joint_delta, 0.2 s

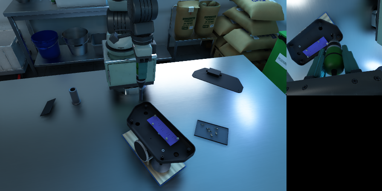R joints 11 4 18 128 -2 48 -82, 326 2 1089, 0 0 -100, -100 1 0, 36. Camera 883 -113 1517, -70 16 -69, 20 98 2

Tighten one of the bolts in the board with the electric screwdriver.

R460566527458465482499490
